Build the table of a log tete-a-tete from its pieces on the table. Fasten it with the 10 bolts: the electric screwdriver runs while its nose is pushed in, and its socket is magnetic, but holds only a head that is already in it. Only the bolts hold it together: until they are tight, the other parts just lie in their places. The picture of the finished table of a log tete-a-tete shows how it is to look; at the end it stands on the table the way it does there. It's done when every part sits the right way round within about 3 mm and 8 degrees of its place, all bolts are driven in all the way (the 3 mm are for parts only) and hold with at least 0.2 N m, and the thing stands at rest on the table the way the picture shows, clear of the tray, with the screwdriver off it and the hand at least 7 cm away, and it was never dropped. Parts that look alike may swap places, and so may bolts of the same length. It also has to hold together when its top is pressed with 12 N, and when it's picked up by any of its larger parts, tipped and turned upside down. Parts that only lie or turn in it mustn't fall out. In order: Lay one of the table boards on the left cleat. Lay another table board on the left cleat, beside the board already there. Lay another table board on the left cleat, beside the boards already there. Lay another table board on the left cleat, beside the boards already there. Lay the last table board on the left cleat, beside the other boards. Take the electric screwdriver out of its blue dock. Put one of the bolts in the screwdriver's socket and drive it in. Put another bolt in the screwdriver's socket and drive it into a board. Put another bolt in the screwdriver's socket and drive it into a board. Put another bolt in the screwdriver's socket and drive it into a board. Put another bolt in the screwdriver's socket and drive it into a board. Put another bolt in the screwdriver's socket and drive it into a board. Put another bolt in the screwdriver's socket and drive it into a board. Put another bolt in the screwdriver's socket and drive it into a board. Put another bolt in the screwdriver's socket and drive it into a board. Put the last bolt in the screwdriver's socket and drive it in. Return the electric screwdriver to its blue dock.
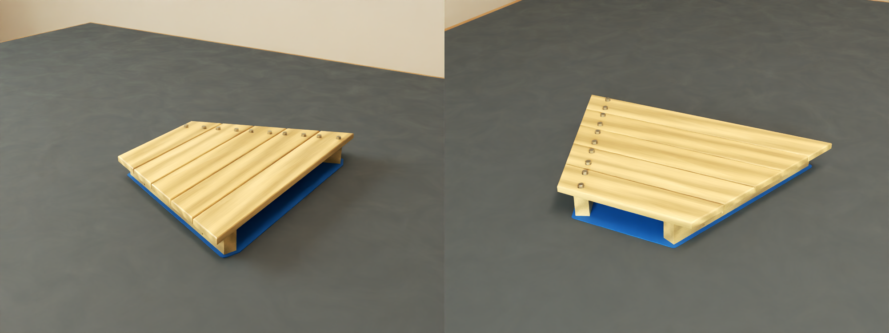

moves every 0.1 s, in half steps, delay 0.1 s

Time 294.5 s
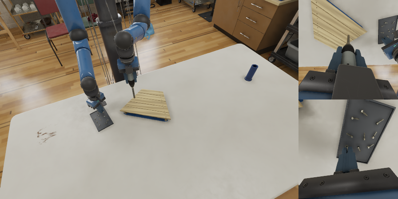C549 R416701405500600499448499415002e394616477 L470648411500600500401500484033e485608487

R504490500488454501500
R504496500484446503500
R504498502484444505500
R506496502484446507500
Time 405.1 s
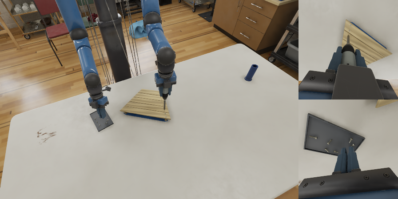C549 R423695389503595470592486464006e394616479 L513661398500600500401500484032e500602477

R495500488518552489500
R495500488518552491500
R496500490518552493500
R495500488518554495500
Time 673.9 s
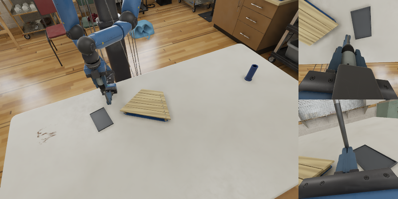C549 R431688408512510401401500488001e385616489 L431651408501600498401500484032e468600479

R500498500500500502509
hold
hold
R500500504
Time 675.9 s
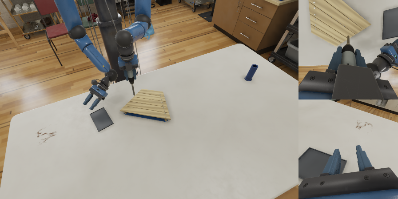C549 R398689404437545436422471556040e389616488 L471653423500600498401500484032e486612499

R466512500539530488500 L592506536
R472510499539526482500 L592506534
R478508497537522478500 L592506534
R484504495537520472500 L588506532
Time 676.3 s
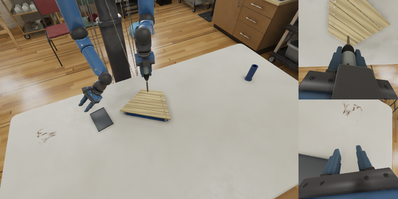C549 R391692403433567467431461561040e393616484 L491655431500600498401500484032e491615509

R489498488536514466500 L575508527
R493494482532508462500 L557512517
R497488476526504461500 L530514509
R497480472522500457500 L510514504
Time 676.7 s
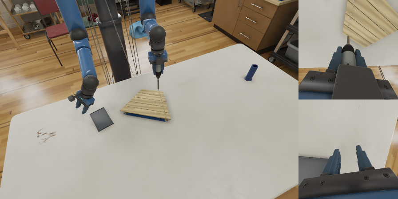C549 R389691400452587493426464557040e394616478 L506658436500600498401500484032e494615514

R496470466516496453500 L502510502
R494462462508492456500 L498506500
R492460460502490460500 L498502500
R492464464500490466500 L500500500
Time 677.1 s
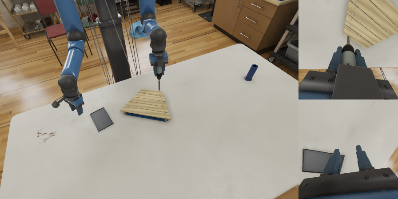C549 R388684392484599502415486551040e393615471 L507660436500600498401500484032e494616515

R495474474499492478500
R497484484497496488500
R500492494498498494500
hold
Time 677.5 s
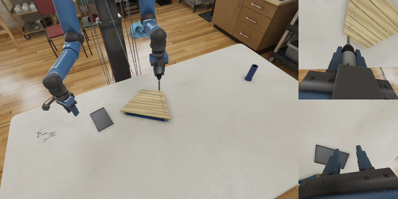C549 R387679387500600500412500547040e391614467 L507661436500600498401500484032e494616515

hold
hold
hold
hold
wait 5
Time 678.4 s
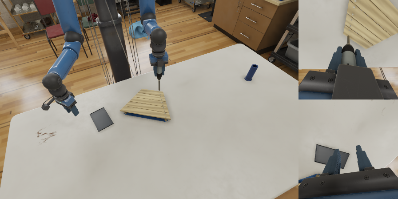C549 R387679387500600500411500546040e391614467 L507661436500600498401500484032e494616515

hold
hold
hold
hold
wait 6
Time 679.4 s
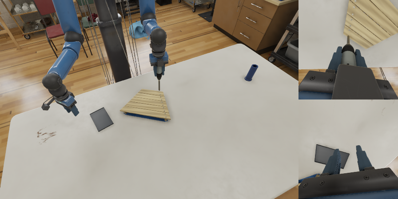C549 R387679387500600500411500546040e391614467 L507661436500600498401500484032e494616515

hold
hold
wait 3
L500502502
L500510502
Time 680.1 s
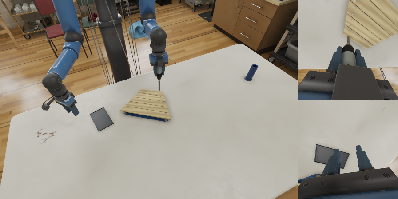C549 R387679387500600500411500546040e391614467 L507661436500600498401500484032e494616515

L500510502
L500504502
L500500500
hold
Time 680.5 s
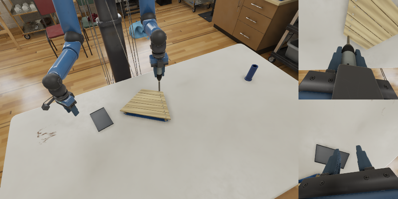C549 R387679387500600500411500546040e391614467 L507663436500600498401500484032e494616516

hold
hold
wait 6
L500500500
L500502500
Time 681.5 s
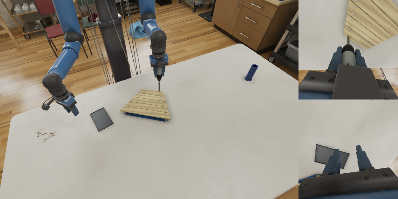C549 R387679387500600500411500546040e391614467 L507663436500600498401500484032e494616515

L498504502
L498506502
L500508500
L500510500
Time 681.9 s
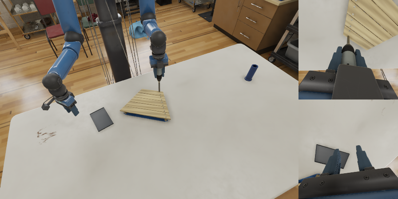C549 R387679387500600500411500546040e391614467 L507664436501600498401500484032e494616516

L500510500
L500510502
hold
L500508500
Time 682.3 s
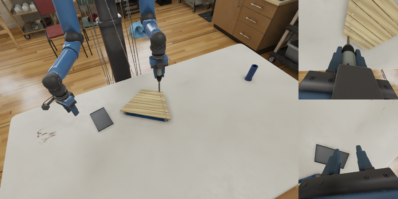C549 R387679387500600500411500546040e391614467 L507665436501600498401500484032e494616515

hold
hold
L500508502
hold
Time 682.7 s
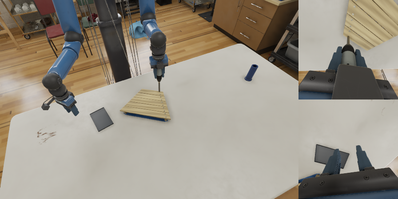C549 R387679387500600500411500546040e391614467 L507665436501600498401500484032e494616515

L500508500
hold
hold
hold
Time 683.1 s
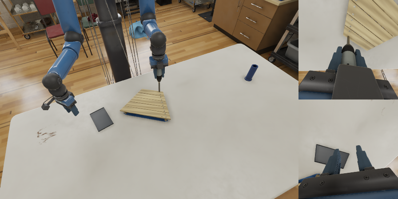C549 R387679387500600500411500546040e391614467 L507665436501600498401500484032e494616515

L500508502
hold
hold
L500508500
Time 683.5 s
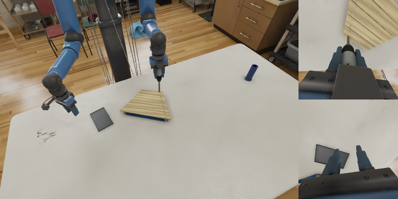C549 R387679387500600500411500546040e391614467 L507665436501600498401500484032e494616516

hold
hold
hold
L500508500
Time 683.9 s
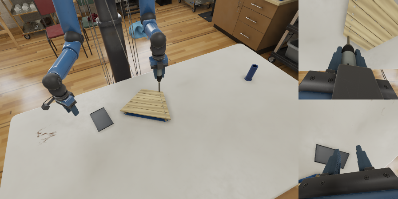C549 R387679387500600500411500546040e391614467 L507665436501600498401500484032e494616515

hold
L502508502
hold
hold
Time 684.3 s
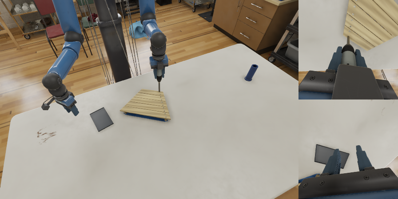C549 R387679387500600500411500546040e391614467 L507665436500600498401500484032e494616515

L500508500
hold
L500508500
hold
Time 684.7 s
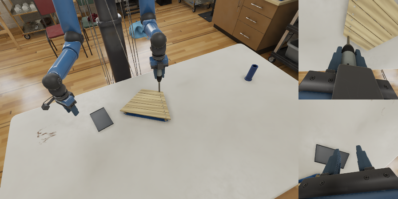C549 R387679387500600500411500546040e391614467 L507666436500600498401500484032e494616515

hold
hold
L500508500
hold
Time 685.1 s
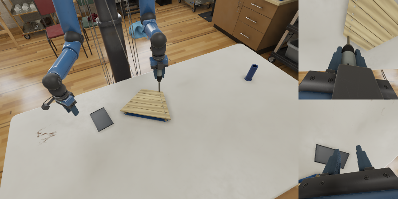C549 R387679387500600500411500546040e391614467 L507666436501600498401500484032e494616515

L500508500
L500510500
hold
hold
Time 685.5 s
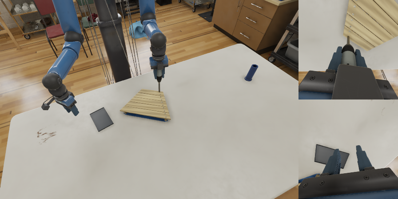C549 R387679387500600500411500546040e391614467 L507666436501600498401500484032e494616515

hold
hold
hold
hold
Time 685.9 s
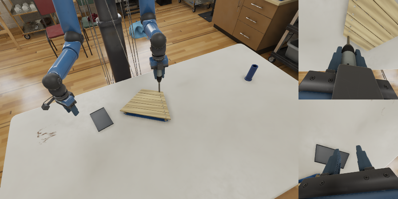C549 R387679387500600500411500546040e391614467 L507666436501600499401500484032e494616515

hold
hold
hold
L500506500
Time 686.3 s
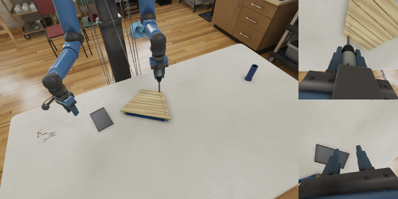C549 R387679387500600500411500546040e391614467 L507666436501600498401500483033e494616515

hold
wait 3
L500502502
L500490502
L502482502
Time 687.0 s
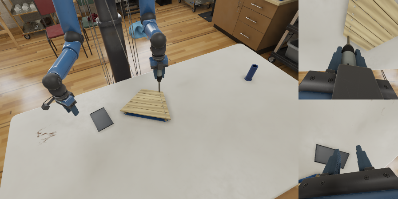C549 R387679387500600500411500546040e391614467 L507666436501600498401500484033e494616515

L502486500
L500492500
hold
hold
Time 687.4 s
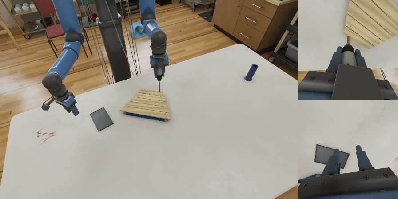C549 R387679387500600500411500546040e391614467 L507663436500600498401500484033e494616515

hold
hold
hold
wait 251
L500492500
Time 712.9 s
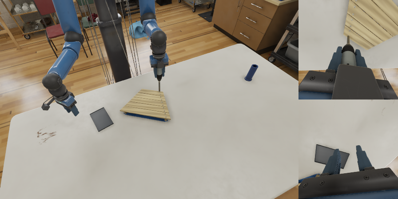C549 R387679387500600500411500546040e391614467 L507663436500600498401500484033e494616515

L500486500
L500482500
L500480500
L500480500
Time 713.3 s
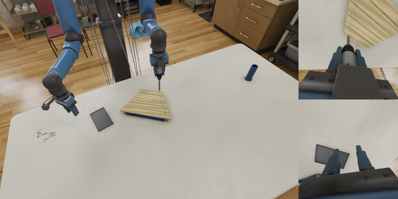C549 R387679387500600500411500546040e391614467 L507661436500600498401500484033e494616515

L498484500
L498492502
L500496502
hold
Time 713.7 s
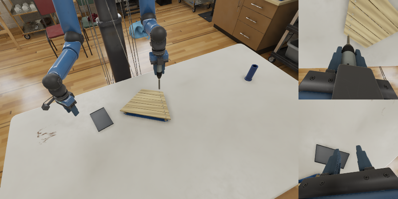C549 R387679387500600500411500546040e391614467 L507658436500600498401500484033e494616515

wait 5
B500501500
B503509500
B506522500
B510536500
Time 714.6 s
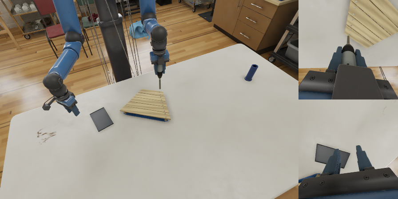C549 R389679387501600500411500546040e393614467 L509658437501600498401501484033e495616515

B513547500
B515553501
B515553501
B514549500
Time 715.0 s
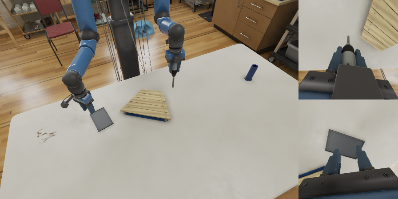C549 R413679390500600500411500546040e413614469 L532658439500600498401500484033e515616517

B511541500
B508528500
B504514500
hold
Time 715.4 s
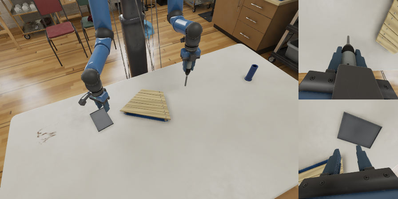C549 R430679392499600500411499546040e432614471 L549659441500600498401499484033e534616519

hold
hold
hold
hold
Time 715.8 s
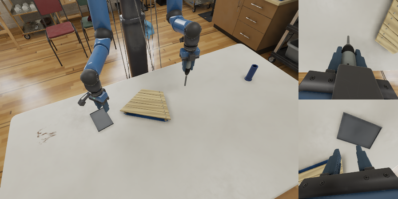C549 R428679392500600500411500546040e433614471 L548658441501600498401500484033e535616519

hold
hold
hold
hold
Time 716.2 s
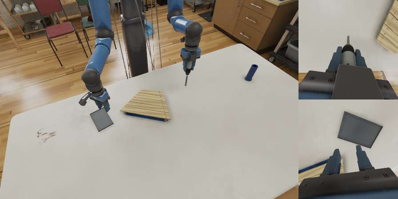C549 R430679392500600500411500546040e433614471 L549658441500600498401500484033e535616519

hold
hold
hold
hold
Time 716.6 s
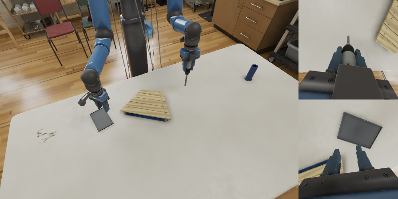C549 R429679392500600500411500546040e433614471 L548658441500600498401500484033e535616519

hold
L502498502
L514496503500496500500
L530492509500492500500
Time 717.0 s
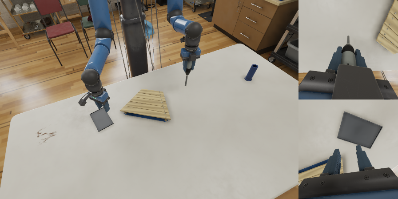C549 R429679392500600500411500546040e433614471 L549658441500600498401500483033e535616520

L559488513500486500500
L583488516500482500500
L591488520500478500500
L593486522500476498500
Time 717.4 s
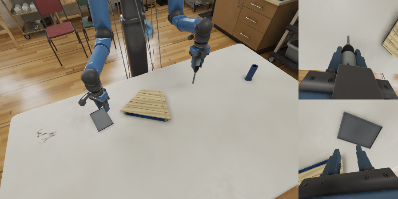C549 R429679392500600500411500546040e433614471 L564656444500600498404499472033e537615519

L595486520500478498500
L593486520500478500500
L593484518502476500500
L593484518502476498500
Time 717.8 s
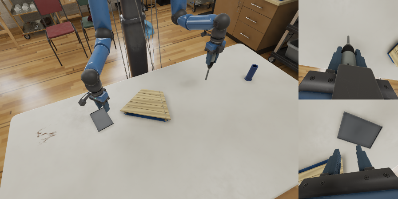C549 R429679392500600500411500546040e433614471 L585654449500600498411499455033e542615516

L595484520500478498500
L595482522500478498500
L595482522500476498500
L595484520500476500500
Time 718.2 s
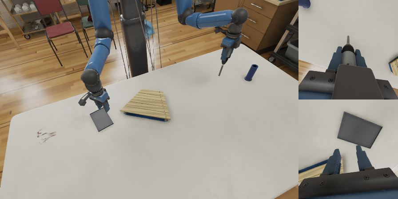C549 R429679392500600500411500546040e433614471 L606651454501600499420500440033e551613511

L595482520500478500500
L597480520500478498500
L597480518500478498500
L595482518500478498500
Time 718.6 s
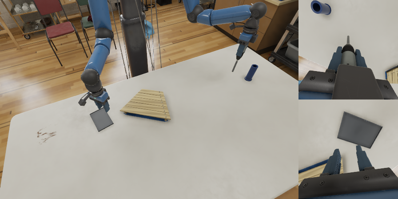C549 R429679392500600500411500546040e433614471 L628647458501600499432500427033e563608506

L593484520500476500500
L593484522500476500500
L591482520500478498500
L585480516500480498500
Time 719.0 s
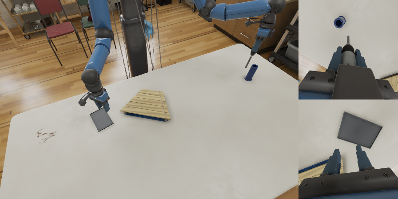C549 R429679392500600500411500546040e433614471 L649644463501600499446500416033e578600503

L563484511500484498500
L540490508500490498500
L518494503
hold
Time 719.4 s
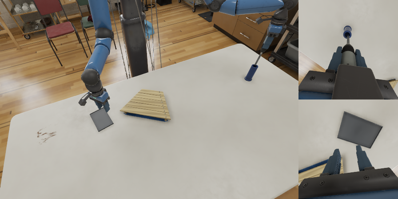C549 R429679392500600500411500546040e433614471 L662642465502600499455500411033e589592502

hold
hold
hold
hold
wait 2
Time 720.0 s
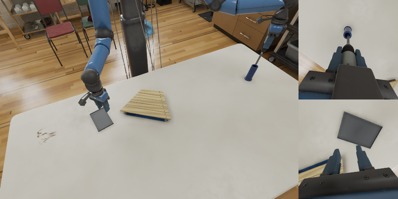C549 R429679392500600500411500546040e433614471 L662642465502600499455500411033e589591501

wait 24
L500500502
L502504502
L502512502
L502518504
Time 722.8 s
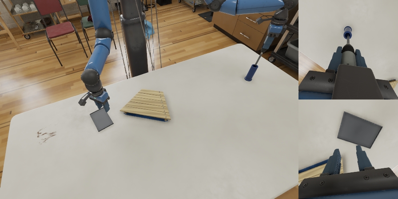C549 R429679392500600500411500546040e433614471 L662643465502600499455500411033e589591501

L502528504
L502534504
L500540502
L498546502
